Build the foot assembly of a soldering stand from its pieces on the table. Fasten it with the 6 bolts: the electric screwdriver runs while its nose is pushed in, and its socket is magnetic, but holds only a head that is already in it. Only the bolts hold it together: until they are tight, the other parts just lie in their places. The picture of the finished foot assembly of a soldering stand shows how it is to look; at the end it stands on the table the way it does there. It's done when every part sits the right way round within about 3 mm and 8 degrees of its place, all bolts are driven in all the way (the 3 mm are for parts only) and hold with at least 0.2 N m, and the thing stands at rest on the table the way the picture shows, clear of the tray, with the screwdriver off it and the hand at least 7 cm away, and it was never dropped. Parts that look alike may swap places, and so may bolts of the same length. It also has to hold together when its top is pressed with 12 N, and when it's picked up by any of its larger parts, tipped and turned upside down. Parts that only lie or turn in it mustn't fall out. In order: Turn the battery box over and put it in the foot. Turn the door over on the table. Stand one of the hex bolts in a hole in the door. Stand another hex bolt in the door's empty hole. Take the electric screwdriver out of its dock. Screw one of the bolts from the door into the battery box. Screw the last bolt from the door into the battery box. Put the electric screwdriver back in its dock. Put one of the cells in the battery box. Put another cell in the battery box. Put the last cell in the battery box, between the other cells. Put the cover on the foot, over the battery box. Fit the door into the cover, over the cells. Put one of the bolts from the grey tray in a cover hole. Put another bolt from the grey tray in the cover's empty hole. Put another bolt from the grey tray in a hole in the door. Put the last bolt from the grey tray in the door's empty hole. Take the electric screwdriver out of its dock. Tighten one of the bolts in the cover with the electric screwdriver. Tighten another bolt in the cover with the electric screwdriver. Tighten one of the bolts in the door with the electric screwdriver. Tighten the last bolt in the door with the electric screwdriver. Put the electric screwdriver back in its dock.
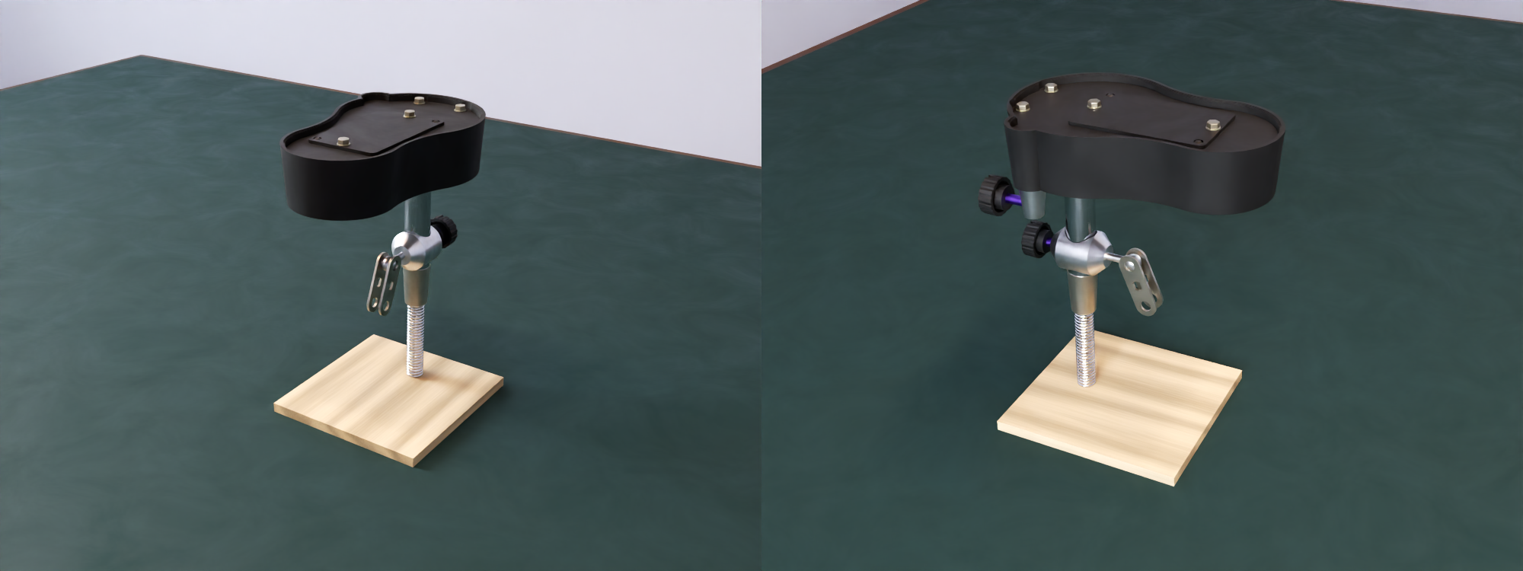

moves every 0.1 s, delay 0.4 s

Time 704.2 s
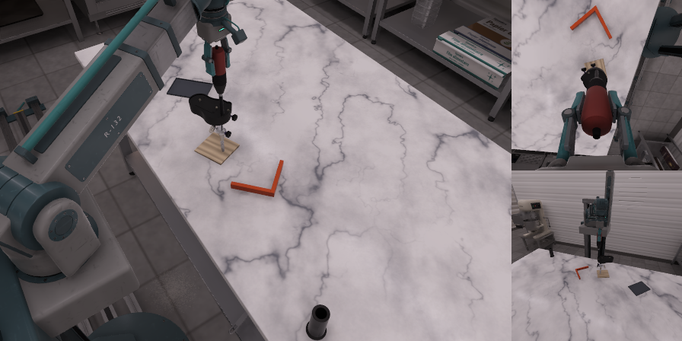C550 R472655472501600501428501430037e459603452

hold
hold
R501502500
hold
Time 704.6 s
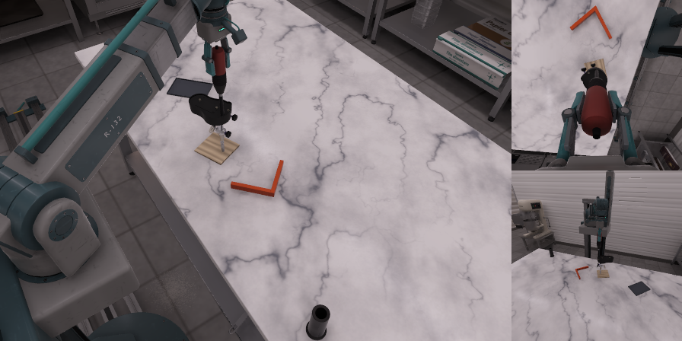C550 R472655472501600501428501430037e459603452

hold
R500502500
hold
hold
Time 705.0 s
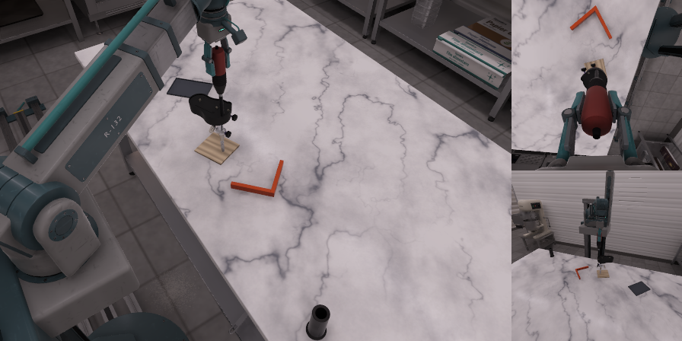C550 R472655472501600501428501430037e459603452

hold
hold
hold
hold
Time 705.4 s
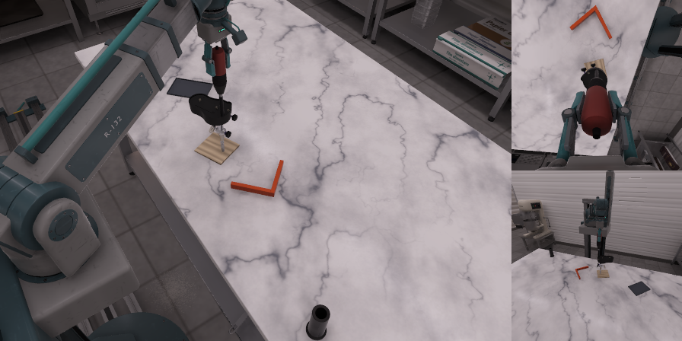C550 R472655472500600501428501430037e459603452

hold
R500502501
hold
hold
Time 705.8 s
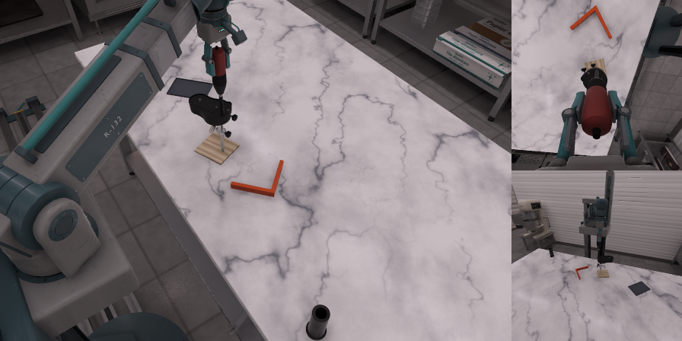C550 R472655472501600501428501430037e459603452

R501502500
hold
hold
R500502500
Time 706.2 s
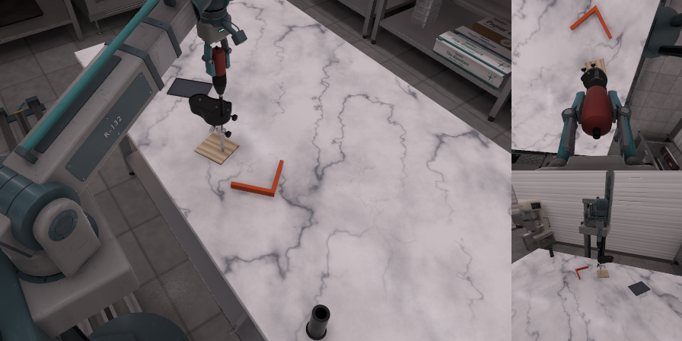C550 R472655473501600501428501430037e459603452

hold
hold
R500502500
hold
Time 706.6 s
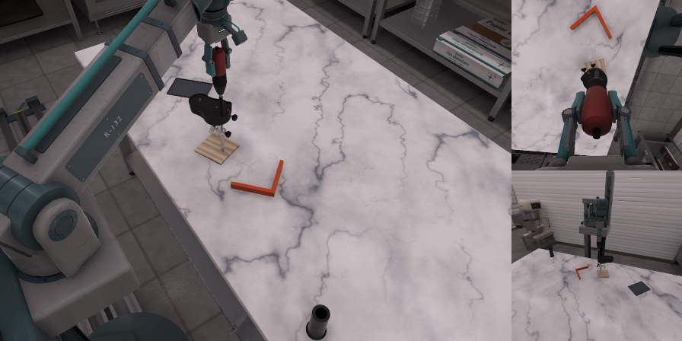C550 R472655472500600501428501430037e459604452

hold
hold
hold
hold
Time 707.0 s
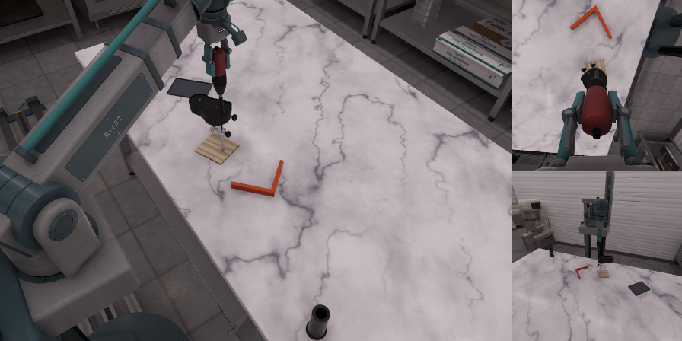C550 R472655472501600501429501430037e459604452

hold
hold
hold
hold
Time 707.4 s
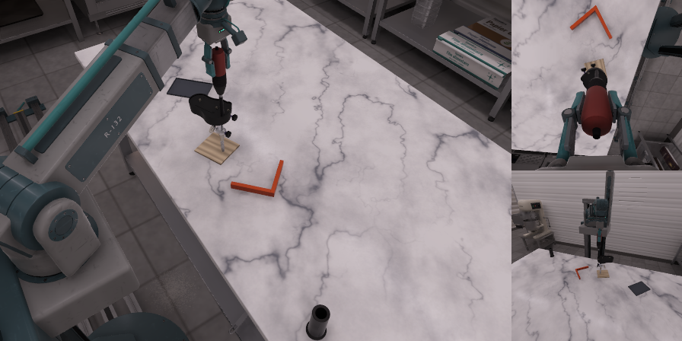C550 R472655472501600501429501430037e459604452

hold
hold
hold
hold
hold
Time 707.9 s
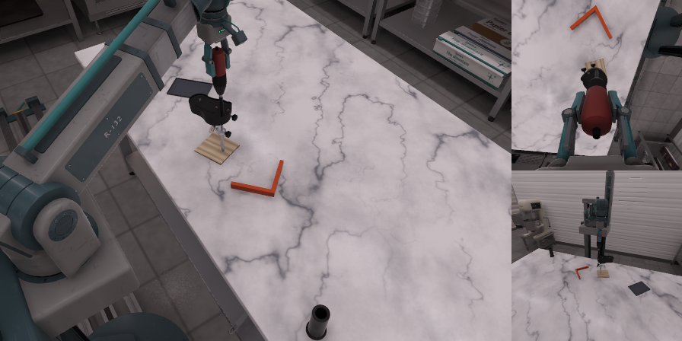C550 R472655472501600501429501430037e459604452

hold
hold
hold
hold
hold
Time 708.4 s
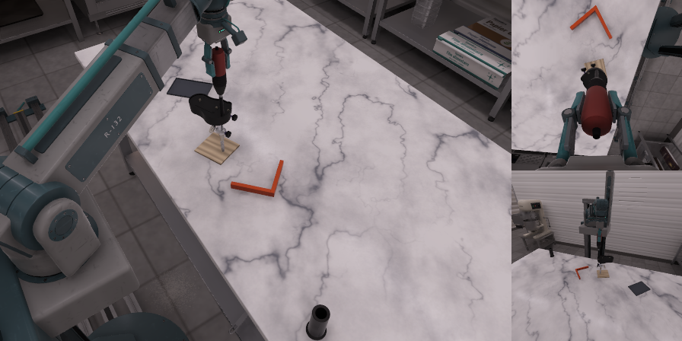C550 R472655472501600501429501430037e459604452

hold
hold
hold
hold
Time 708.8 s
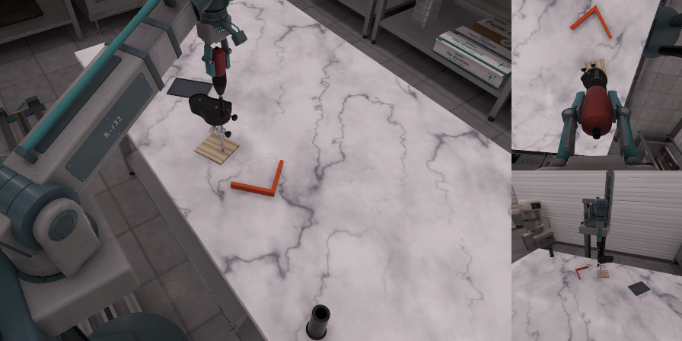C550 R472655472501600501429501430037e459604452

hold
hold
hold
hold
hold
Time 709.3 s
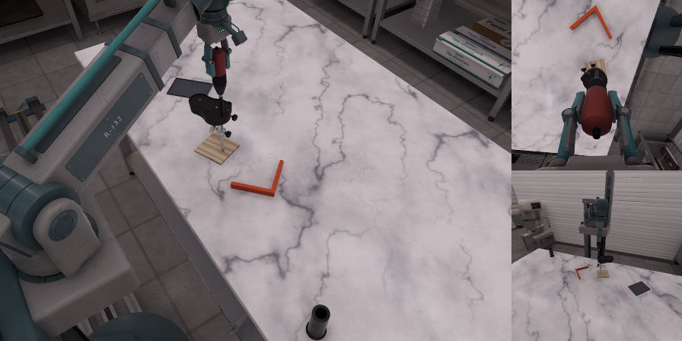C550 R472655472501600501428501430037e459604452

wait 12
R500500500
R500498500
R501495500
R501492500
R500488500
R500484500
R499482500
R497485504
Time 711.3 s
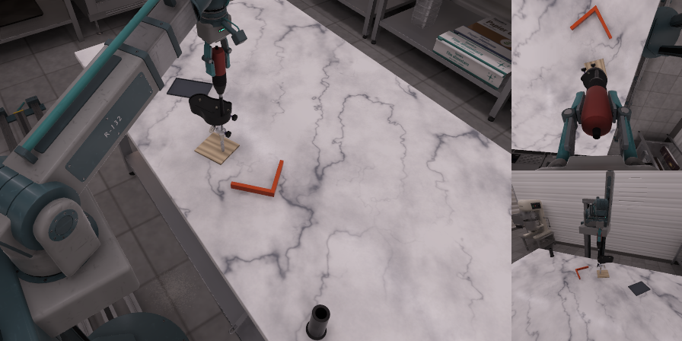C550 R472655472500600501428501430037e459603452

R495486509500498500500
R491489514500497500500
R489494518500496500500
R490500518
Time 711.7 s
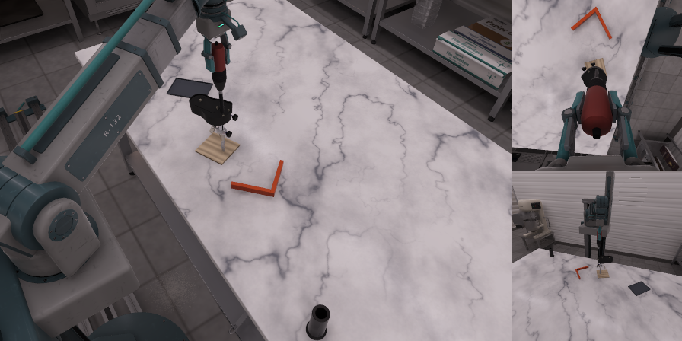C550 R472651473501600501428501430037e459599452

R491505516500497501500
R494508511
R497508506
R499506503
